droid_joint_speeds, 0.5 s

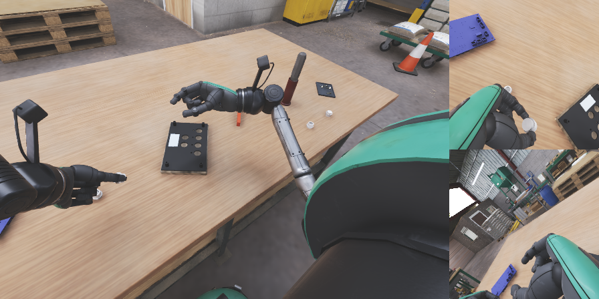R joints 11 21 22 103 96 -74 22, 491 -239 212, -1 99 -13, 100 1 0, 23, tips 15 20 124, 15 73 126, 6 44 74, -10 40 66, -21 39 60. L joints 66 37 -74 117 46 -71 133, 457 -44 116, -2 -76 -65, -70 -45 55, 12, tips 15 -27 125, 15 -62 126, 7 -45 65, -10 -42 57, -22 -41 52. Torso joints 231. Base. Head -38 42. Camera 125 -52 520, 49 -46 -74, -61 -79 9

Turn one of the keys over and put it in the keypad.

[0.05, -0.25, -0.36, -0.21, -0.04, 0.32, -0.22, 0.76, 0.000, 0.000, 0.000, 0.000, 0.000, 0.000, 0.000, 0.000, 0.000, 0.000, 0.000, 0.000, 0.000, 0.000, 0.000, -0.07, 0.00, 0.22, -0.26, 0.54, 0.22, 0.09, 1.00, 0.000, 0.000, 0.000, 0.000, 0.000, 0.000, 0.000, 0.000, 0.000, 0.000, 0.000, 0.000, 0.000, 0.000, 0.000, -0.002, 0.000, 0.000, 0.000, 0.00, 0.00]
